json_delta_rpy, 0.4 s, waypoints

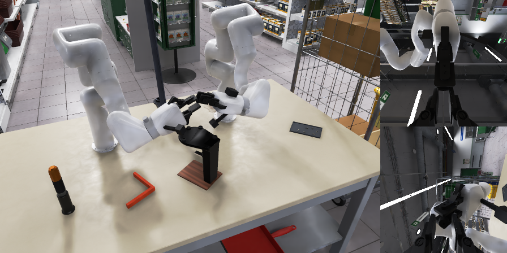R 446 -13 357, 0 93 37, 0 37 -93, 28. L 444 37 369, 0 -92 39, 100 0 0, 18. Camera 1282 -328 856, -78 29 -55, 36 93 -3

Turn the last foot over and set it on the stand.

{"right": {"position": {"x": -3.7, "y": -49.8, "z": -13.3}, "rotation": {"roll": -6.0, "pitch": -4.6, "yaw": -7.1}}, "left": {"position": {"x": 15.4, "y": 2.0, "z": -25.0}, "rotation": {"roll": 17.8, "pitch": 0.2, "yaw": -0.2}, "grip": 0.14}}
